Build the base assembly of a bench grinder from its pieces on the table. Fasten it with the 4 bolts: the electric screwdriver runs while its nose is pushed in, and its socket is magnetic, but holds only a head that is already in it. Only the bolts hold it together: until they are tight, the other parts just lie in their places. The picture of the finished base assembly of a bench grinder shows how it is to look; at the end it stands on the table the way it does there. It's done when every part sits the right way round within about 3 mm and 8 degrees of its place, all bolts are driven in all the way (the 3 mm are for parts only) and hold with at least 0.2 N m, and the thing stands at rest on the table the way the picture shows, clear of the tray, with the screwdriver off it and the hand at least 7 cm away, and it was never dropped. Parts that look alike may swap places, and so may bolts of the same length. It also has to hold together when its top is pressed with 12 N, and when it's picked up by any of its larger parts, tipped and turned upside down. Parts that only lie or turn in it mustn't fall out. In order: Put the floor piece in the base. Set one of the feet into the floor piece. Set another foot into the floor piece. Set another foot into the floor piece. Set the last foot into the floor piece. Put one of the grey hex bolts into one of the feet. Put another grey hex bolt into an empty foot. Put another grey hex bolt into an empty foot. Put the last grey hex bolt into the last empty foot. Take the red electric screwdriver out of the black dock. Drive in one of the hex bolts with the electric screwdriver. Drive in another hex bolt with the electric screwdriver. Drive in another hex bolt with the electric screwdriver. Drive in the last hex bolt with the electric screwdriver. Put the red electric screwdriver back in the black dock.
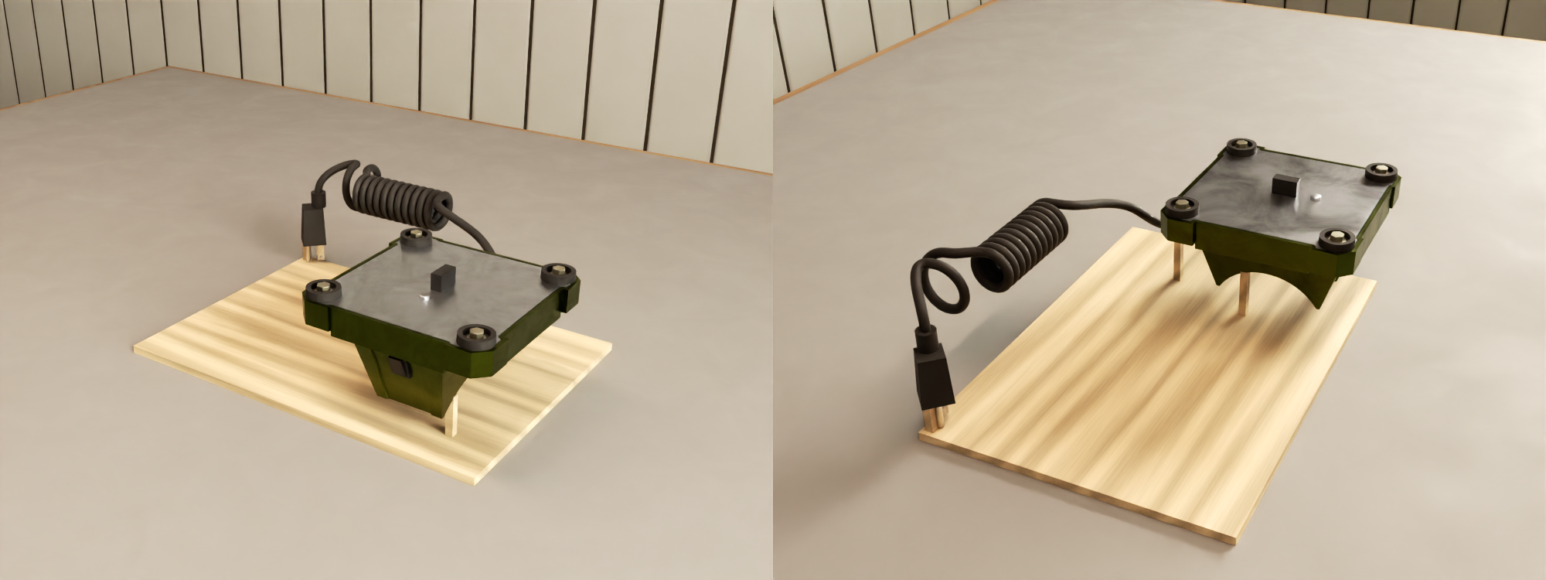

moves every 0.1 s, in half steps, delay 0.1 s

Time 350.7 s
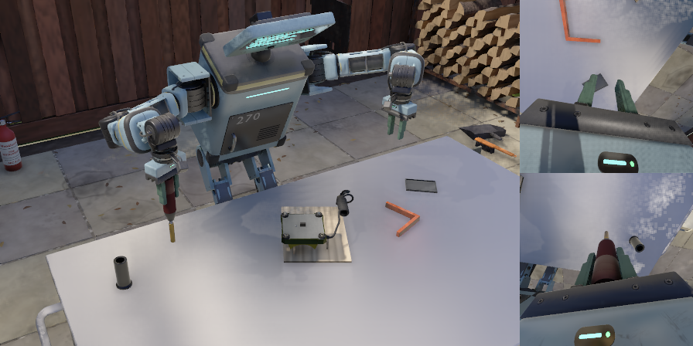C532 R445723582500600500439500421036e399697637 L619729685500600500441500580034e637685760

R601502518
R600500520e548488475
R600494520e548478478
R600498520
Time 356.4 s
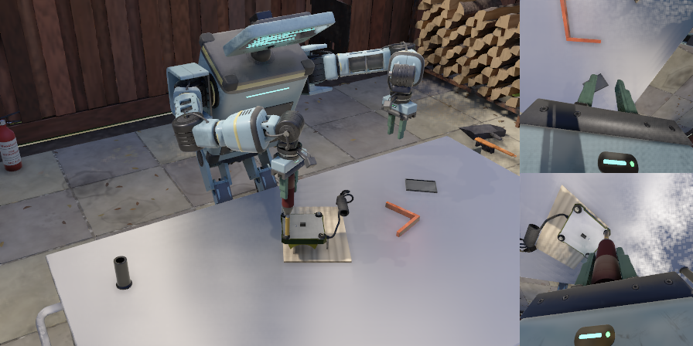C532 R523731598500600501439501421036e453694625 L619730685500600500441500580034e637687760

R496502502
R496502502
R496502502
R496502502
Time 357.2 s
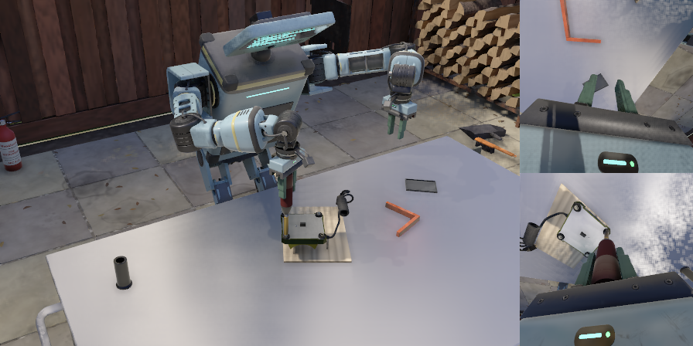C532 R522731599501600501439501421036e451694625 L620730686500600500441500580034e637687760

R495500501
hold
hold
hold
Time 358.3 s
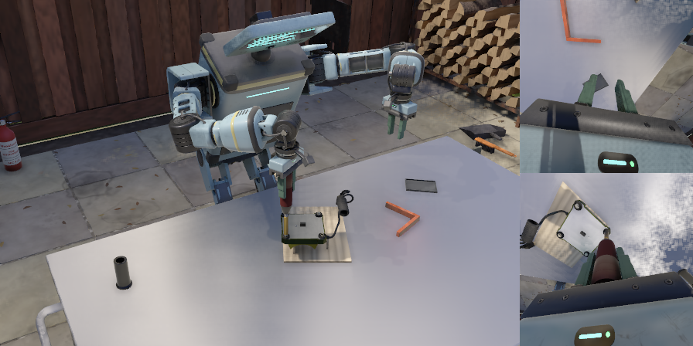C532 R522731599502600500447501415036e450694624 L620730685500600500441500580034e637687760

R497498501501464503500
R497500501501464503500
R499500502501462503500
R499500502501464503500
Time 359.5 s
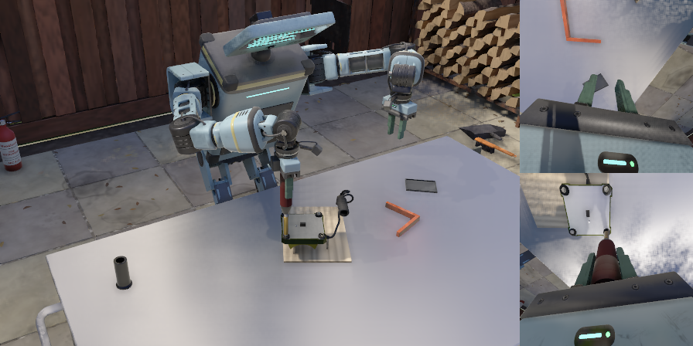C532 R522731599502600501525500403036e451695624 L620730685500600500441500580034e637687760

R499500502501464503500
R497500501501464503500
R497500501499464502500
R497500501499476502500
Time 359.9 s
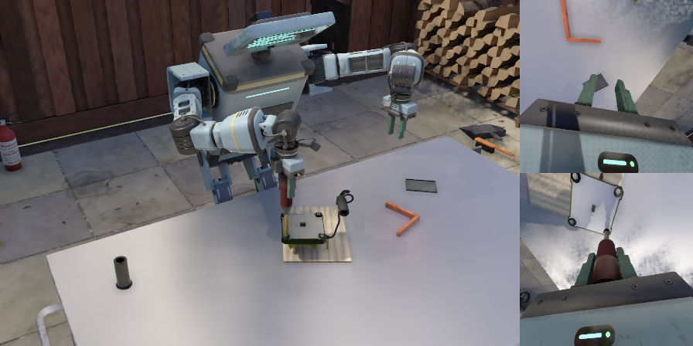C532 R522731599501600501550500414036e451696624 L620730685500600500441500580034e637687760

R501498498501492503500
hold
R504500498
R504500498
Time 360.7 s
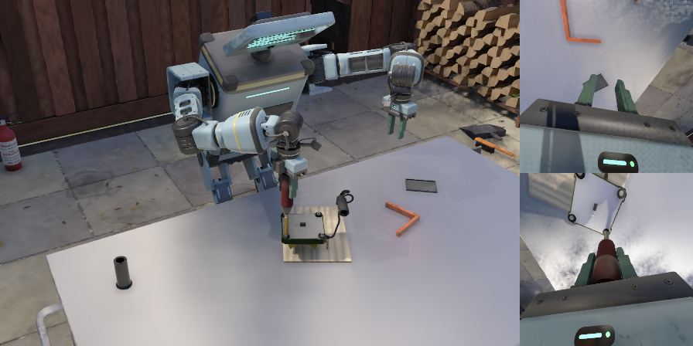C532 R523731599500600501556501417036e453695625 L620730685500600500441500581034e637687760

hold
R497500501
hold
hold
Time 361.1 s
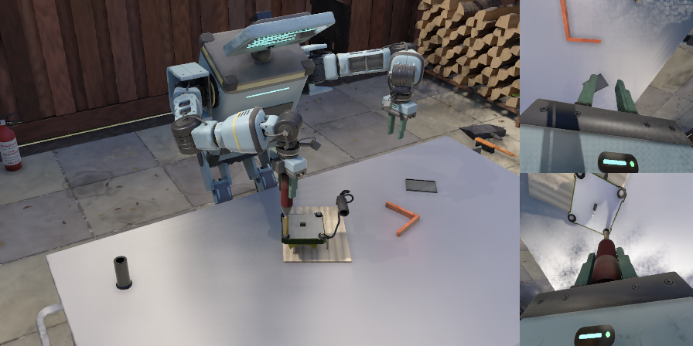C532 R523731599501600501556500417036e452696625 L620730685500600500441500580034e637687760

hold
Re535590504
hold
hold
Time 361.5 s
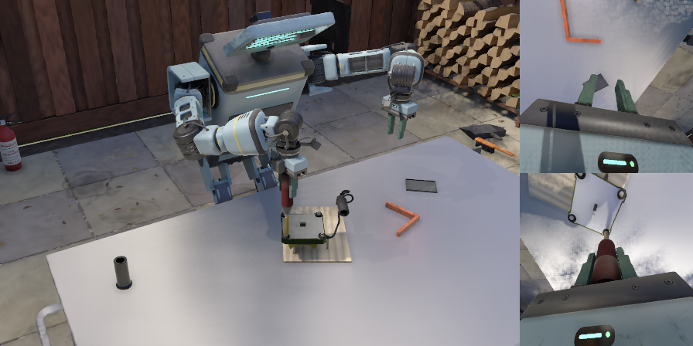C532 R523732599500600500557500418036e454700625 L619730686500600500441500580034e637687760

hold
hold
hold
hold
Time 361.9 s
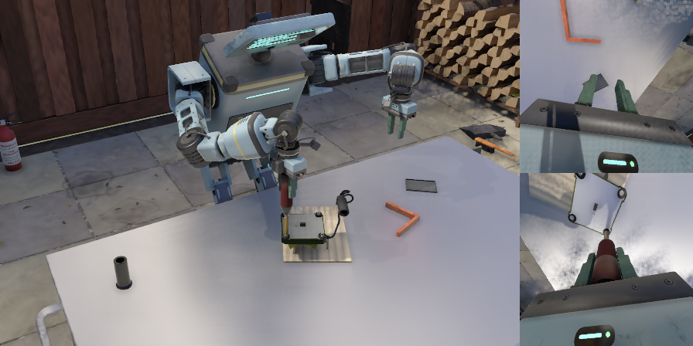C532 R522731599501600501556500417036e456707625 L619730686500600500441500580034e637687760

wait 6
R502502501
R502504501
hold
R500506500
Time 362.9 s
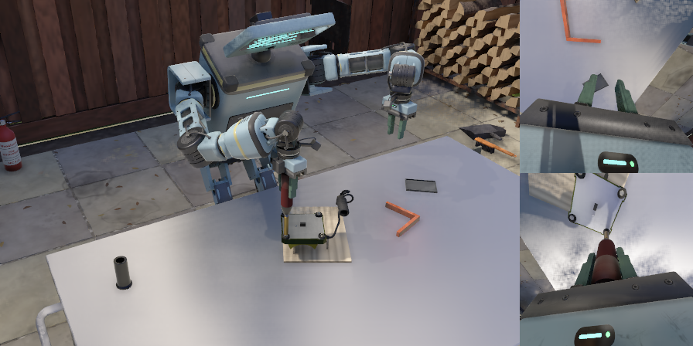C532 R523731599500600501556500417036e457707625 L619730686500600500441500580034e637687760

hold
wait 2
R500506500
hold
hold
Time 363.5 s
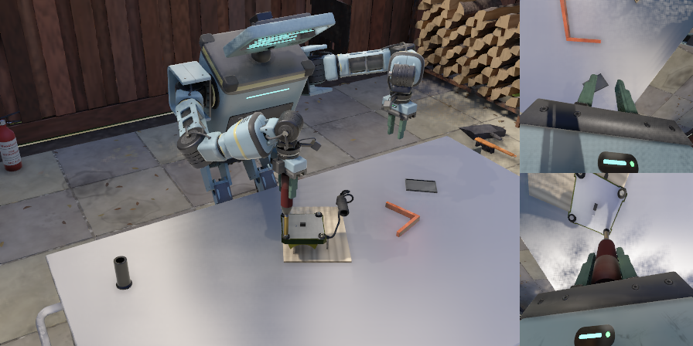C532 R523732599500600500556500417036e457707625 L619730686500600500441500581034e637687760

hold
hold
hold
hold
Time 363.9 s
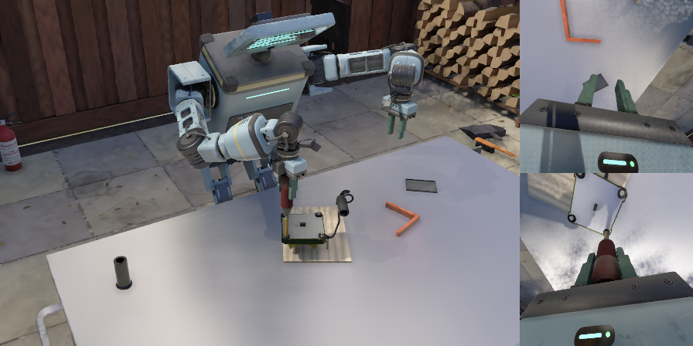C532 R523733599500600500556500417036e456708625 L619730685500600500441500580034e637687760

hold
hold
Re505512503
R500502500
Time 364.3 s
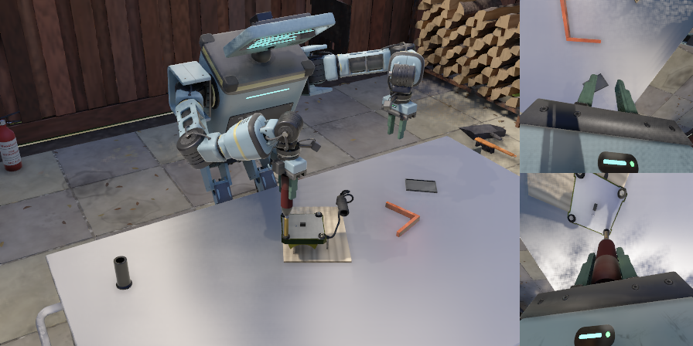C532 R523732599500600500556500417036e456707625 L619730685500600500441500580034e637687760

R502504497
R502506497
R503506499
R501506503
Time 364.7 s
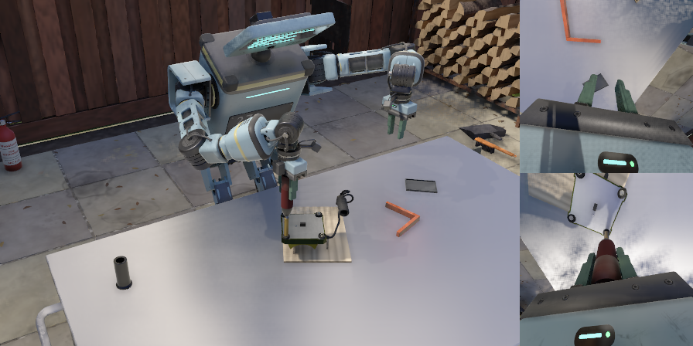C532 R523733599500600501556501417036e458709626 L619730686500600500441500580034e637687760

R500506504
R499506506
R499506502
R498508499
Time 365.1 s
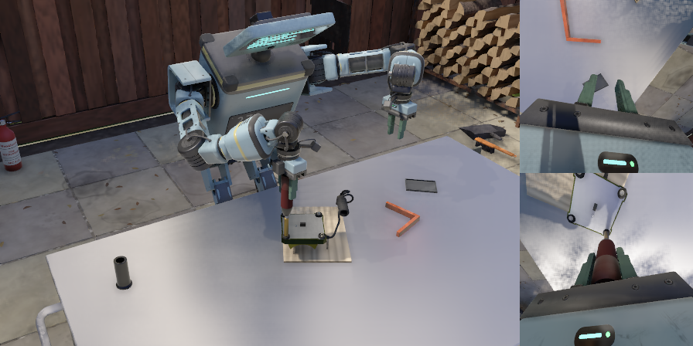C532 R523733600500600499556499417036e457709625 L619730685500600500441500581034e637687760

R498508496
R496506495
R499506497
R503508499
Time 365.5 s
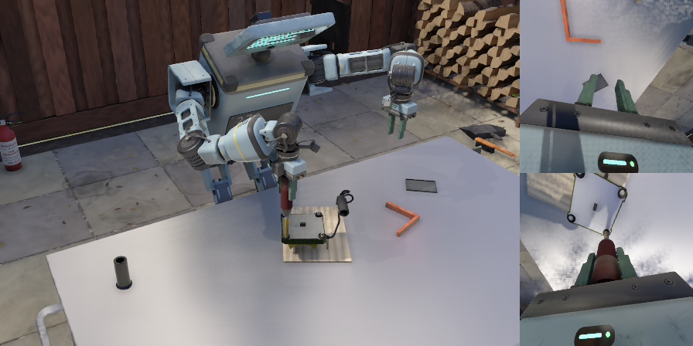C532 R522733599501600501557500417036e457710625 L620730686500600500441500580034e637687760

R506508501
R505506503
R501506503
R497506501
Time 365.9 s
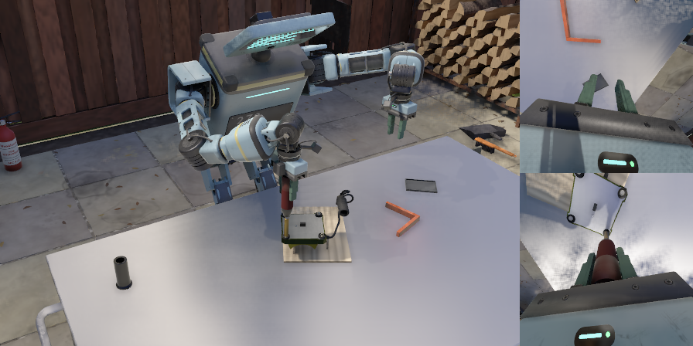C532 R523734599500600500556500417036e457710626 L619730686500600500441500580034e637687760

R495506501
R495508501
R498508499
R501508498
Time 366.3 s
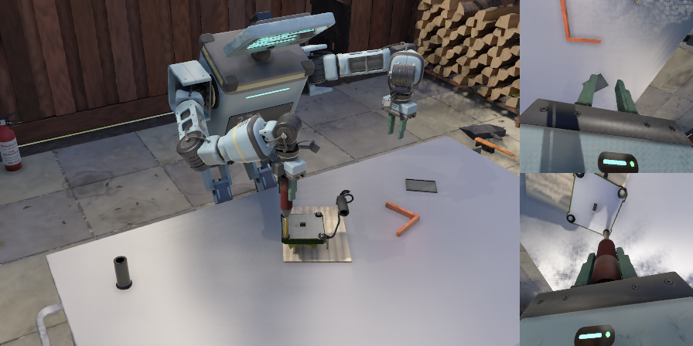C532 R522734599501600500556499417036e456710625 L619730686500600500441500580034e637687760

hold
hold
R500506500
R500508500
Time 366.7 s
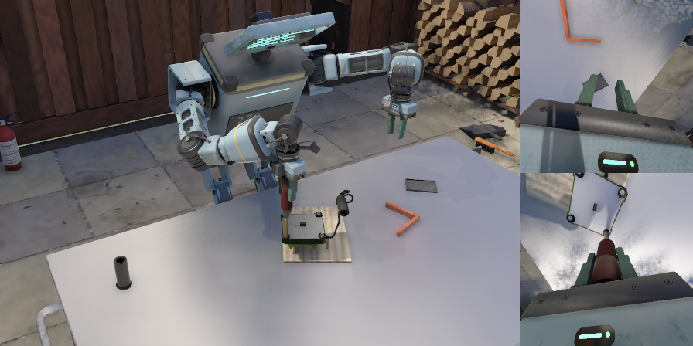C532 R523734599501600500556500417036e457710625 L619730686500600500441500580034e637687760

hold
hold
R500508500
hold
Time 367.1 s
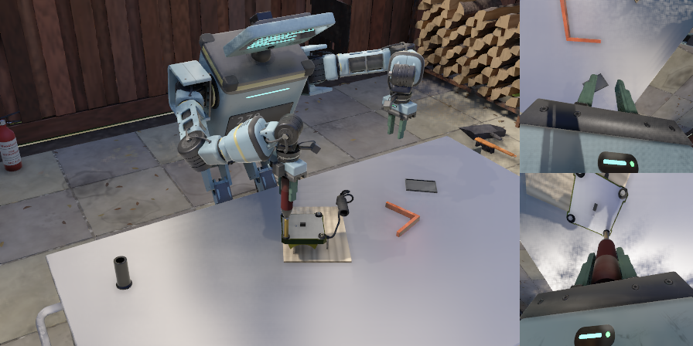C532 R523734599500600500557500418036e457710625 L620730686500600500441500580034e637687760

hold
hold
R500508500
hold
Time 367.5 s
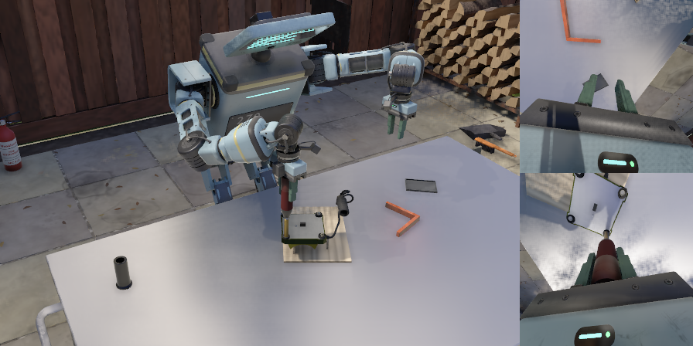C532 R523734599500600500556500417036e457710626 L619730686500600500441500580034e637687760

hold
hold
R500510500
hold
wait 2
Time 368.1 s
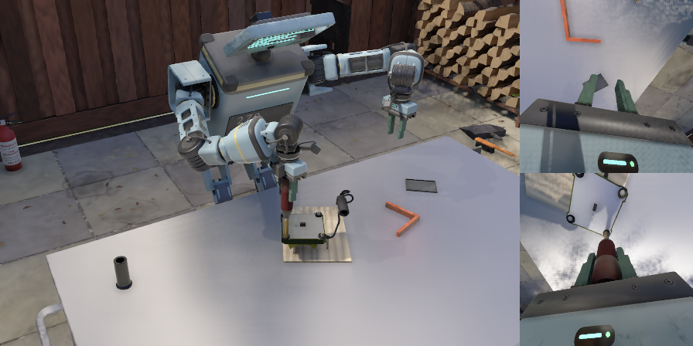C532 R523735599500600500556500417036e457710626 L619730686500600500441500580034e637687760

hold
hold
hold
hold
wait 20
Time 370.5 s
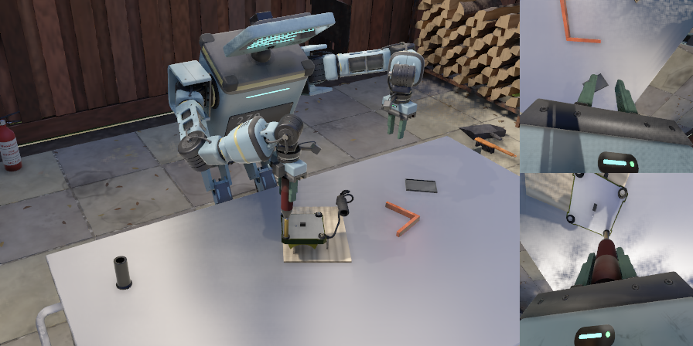C532 R523735599500600500556500417036e457710626 L619730686500600500441500580034e637687760

hold
hold
hold
hold
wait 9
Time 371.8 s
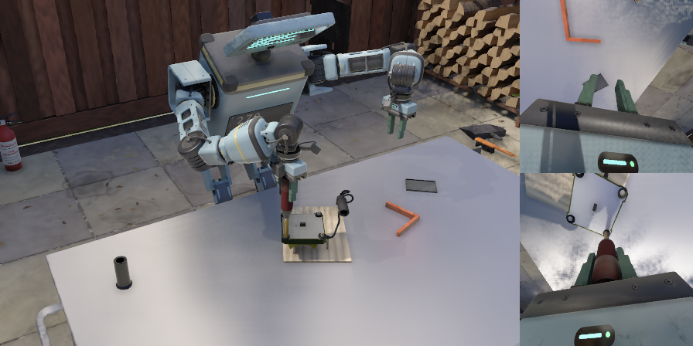C532 R523735599500600500556500417036e457710626 L619730686500600500441500580034e637687760

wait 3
R498498499
R499478502
R501466514501506498500e497472498
R504462537501516498500e490466497
R506470560500528500500e486470496
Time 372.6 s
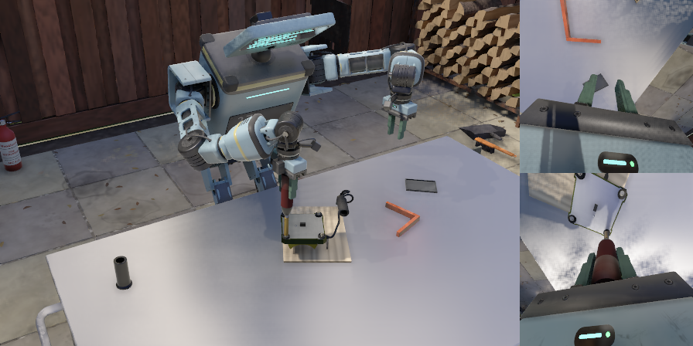C532 R523731600501600501555500416036e457708625 L620730685500600500441500580034e637687760

R510484573502544501500e484470495
R511486579502554501500e483462497
R510488578500552500500e487460499
R507492570500542500500e490462501
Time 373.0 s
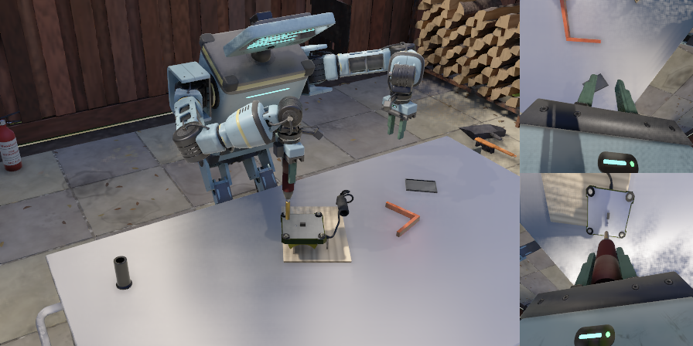C532 R525727615500600501527500404035e453701624 L620730685500600500441500581034e637687760

R506494552502530501500e493466500
R503494530502520501500e495472501
R501496514
hold
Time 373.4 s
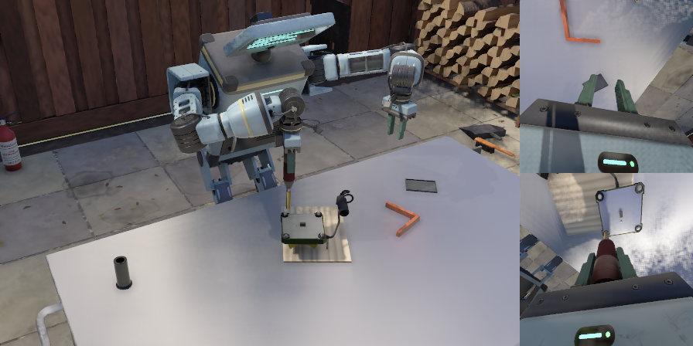C532 R526726627500600501503501400036e452694625 L620731686500600500441500580034e637687760

hold
hold
hold
hold
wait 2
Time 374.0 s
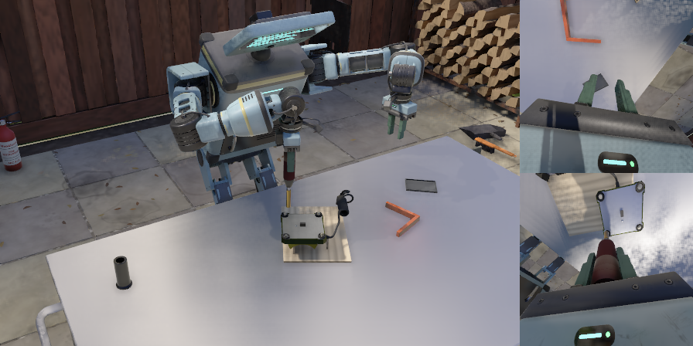C532 R526726627500600501502501400036e452693625 L620730685500600500441500580034e637686760

hold
R500498500
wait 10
R495504501e491496499
R486514503498500499500e478490498
R484518504e475490499
R487516502
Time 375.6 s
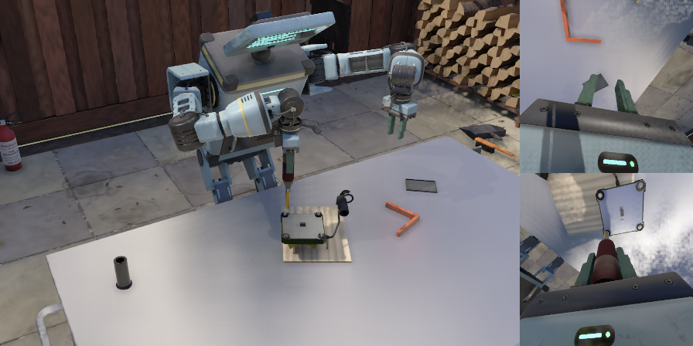C532 R524728627501600500503500400036e448692624 L620730685500600500441500581034e637687760

R495512501
R497510501
R500504500
R500502500
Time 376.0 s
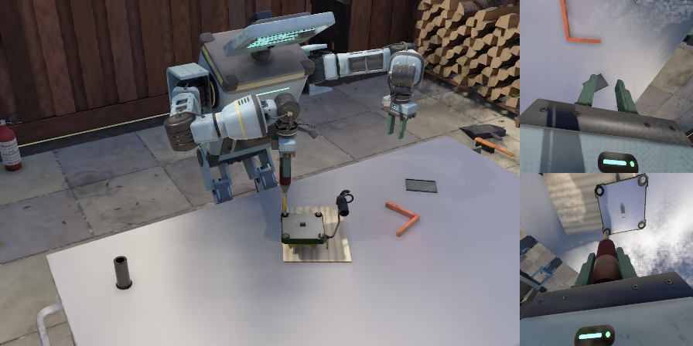C532 R523731628501600500502500400036e447693624 L620730685500600500441500580034e637687760

hold
R501502498
R504502498
hold
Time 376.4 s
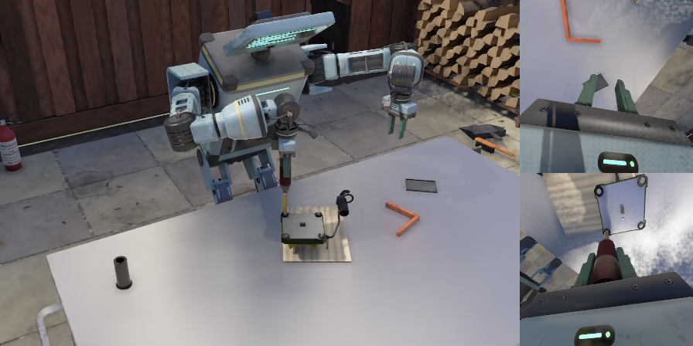C532 R523731627501600500502500400036e447693624 L619730685500600500441500580034e637687760

R503500499
R504500498
R505500499500500500500
R505498499
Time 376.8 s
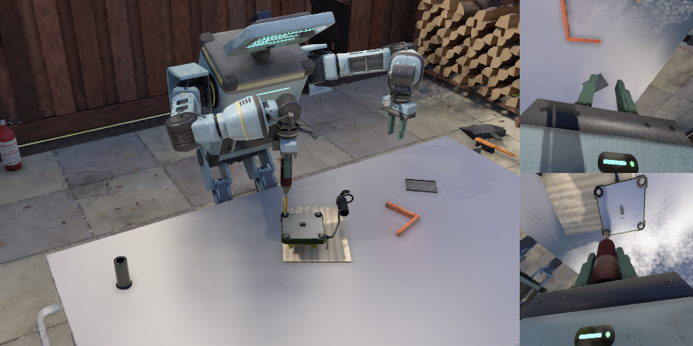C532 R524731627500600500502500400036e449693624 L619730685500600500441500580034e637687760

R504498498
hold
hold
hold
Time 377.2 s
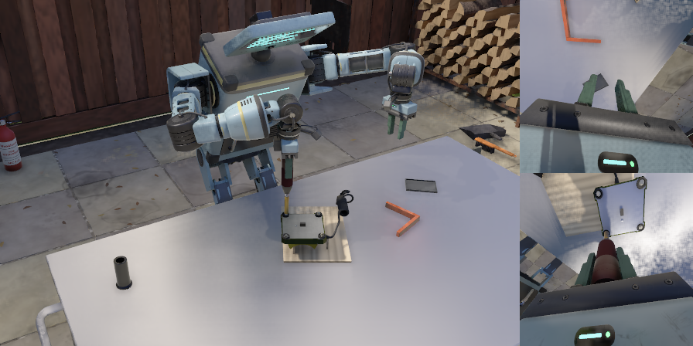C532 R524731627500600500502500400036e449693624 L620730685500600500441500580034e637687760

hold
hold
R496498502
R491500507
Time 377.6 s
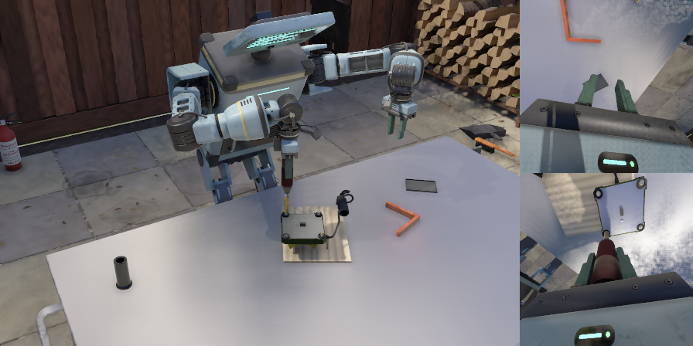C532 R524731627500600500502500400036e449693624 L620730685500600500441500580034e637687760

R491500507
R495498504
R499498502
hold
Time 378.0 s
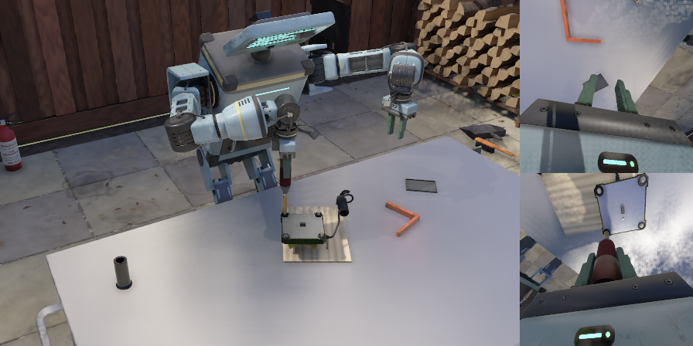C532 R523732628501600499502499400036e447694624 L619730685500600500441500580034e637687760

R500500500
R501500498
R504500498
R504500498
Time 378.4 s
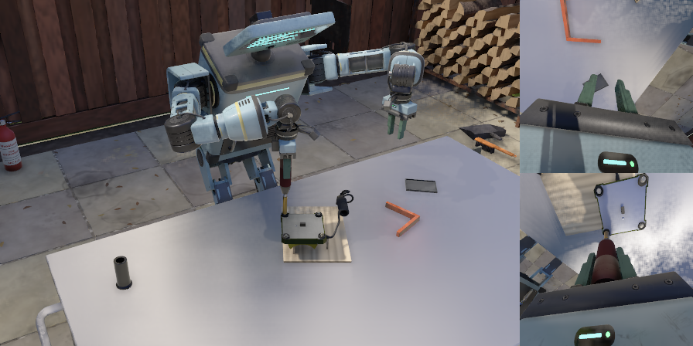C532 R523732627500600500502500400036e447694624 L619730685500600500441500580034e637687760

R504500498
R505500499
R507500497
R507500497
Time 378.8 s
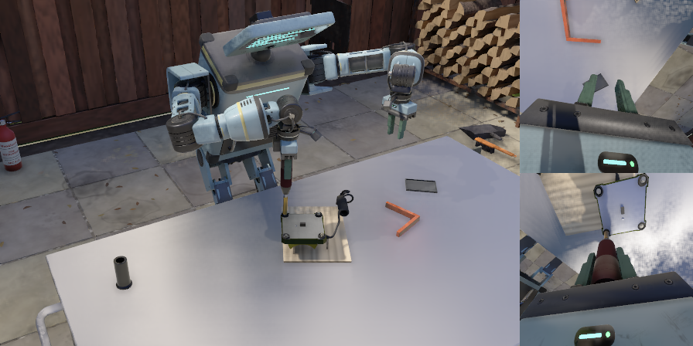C532 R524732627499600500502500400036e449694624 L619730685500600500441500580034e637687760

hold
hold
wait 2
R504500498e513564498
hold
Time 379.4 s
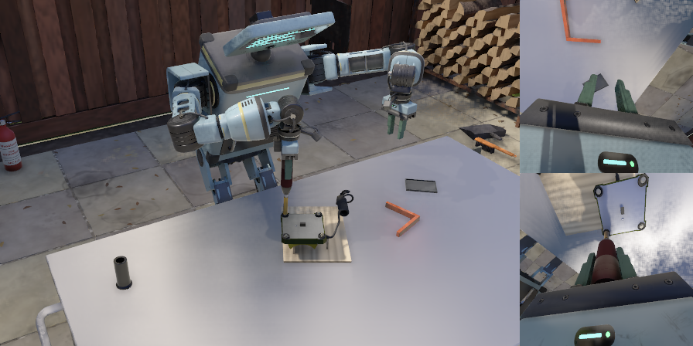C532 R524732627498600500503500400036e451699624 L619730686500600500441500581034e637687760

R501500498
R499500502
R496500502
R496500502
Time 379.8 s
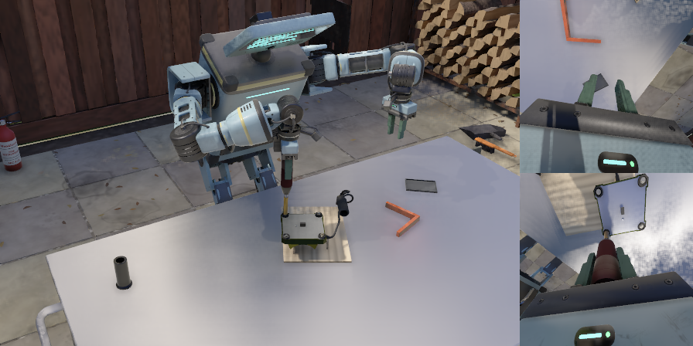C532 R524732627499600500503500400036e451702624 L619730686500600500441500581034e637687760

R496500502
R496500502
hold
hold
